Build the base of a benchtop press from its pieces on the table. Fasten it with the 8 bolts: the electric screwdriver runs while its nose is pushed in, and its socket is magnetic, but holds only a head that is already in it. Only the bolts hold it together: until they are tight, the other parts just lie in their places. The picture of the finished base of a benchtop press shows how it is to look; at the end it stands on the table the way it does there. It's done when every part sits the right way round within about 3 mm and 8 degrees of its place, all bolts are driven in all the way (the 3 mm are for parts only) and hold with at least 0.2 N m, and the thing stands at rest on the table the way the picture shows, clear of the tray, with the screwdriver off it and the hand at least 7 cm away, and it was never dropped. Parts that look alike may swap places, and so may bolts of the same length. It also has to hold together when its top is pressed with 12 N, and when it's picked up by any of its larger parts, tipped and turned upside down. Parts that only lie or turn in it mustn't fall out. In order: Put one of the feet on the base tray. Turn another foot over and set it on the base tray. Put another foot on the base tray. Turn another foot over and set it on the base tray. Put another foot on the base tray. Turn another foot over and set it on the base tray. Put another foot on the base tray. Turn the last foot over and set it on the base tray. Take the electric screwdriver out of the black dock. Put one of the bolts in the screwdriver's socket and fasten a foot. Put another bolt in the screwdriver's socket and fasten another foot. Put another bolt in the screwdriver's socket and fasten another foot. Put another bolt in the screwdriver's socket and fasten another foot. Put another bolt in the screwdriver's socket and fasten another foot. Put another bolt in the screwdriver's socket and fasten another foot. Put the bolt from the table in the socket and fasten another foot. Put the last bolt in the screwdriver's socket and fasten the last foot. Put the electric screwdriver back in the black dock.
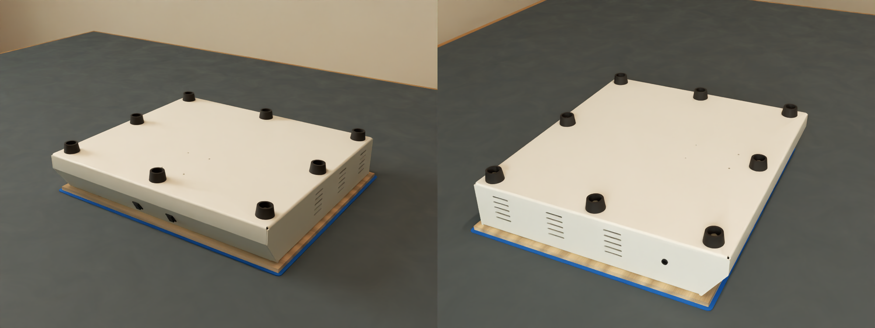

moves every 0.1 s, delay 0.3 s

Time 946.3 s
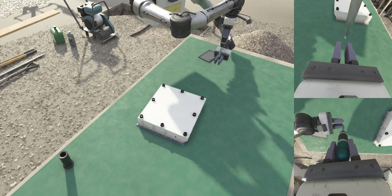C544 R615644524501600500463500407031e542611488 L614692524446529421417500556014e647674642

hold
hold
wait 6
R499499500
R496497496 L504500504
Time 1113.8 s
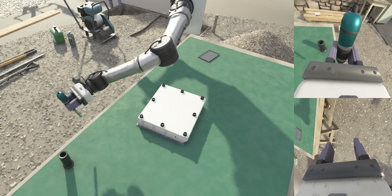C544 R442646639518583447404527511056e503623703 L411662399427527437434499576031e519616434

Le506515498
Le506517498
Le506517498
Le505518499
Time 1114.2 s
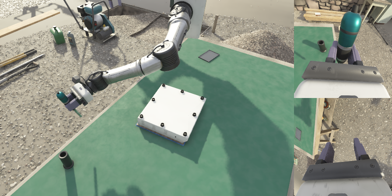C544 R442646638518583447404527511056e502627703 L411662399427527437434499576031e522622434

Le505519499
Le504520499
Le504520499
Le503520499
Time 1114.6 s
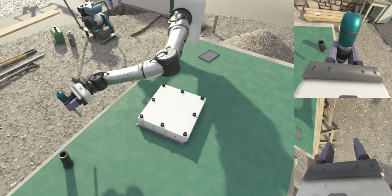C544 R442646639518583447404527511056e501632702 L411662399427527437435499576031e524629433

Re497509496 Le503520499
Re497509496 Le502521499
Re497509496 Le502521500
Re497509496 Le501519500
